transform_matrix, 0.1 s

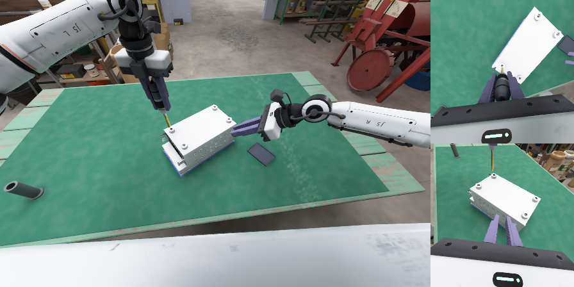R 498 -102 178, 31 68 -67, 91 -42 0, 20. L 546 158 272, 1 -1 -100, -19 -98 0, 30. Base. Camera 143 -4 596, 58 -3 -81, -5 -100 0
right matrix: 0.283 0.906 0.314 0.498 0.603 -0.423 0.677 -0.102 0.746 -0.002 -0.666 0.178; gripper: 0.020
left matrix: 0.982 -0.191 0.006 0.546 -0.191 -0.982 -0.006 0.158 0.007 0.005 -1.000 0.272; gripper: 0.030
base: 0.000 0.000 0.000

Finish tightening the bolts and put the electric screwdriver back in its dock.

right matrix: 0.283 0.906 0.314 0.498 0.602 -0.423 0.677 -0.101 0.746 -0.002 -0.666 0.178
left matrix: 0.983 -0.182 0.007 0.551 -0.183 -0.983 0.003 0.157 0.006 -0.004 -1.000 0.263; gripper: 0.000
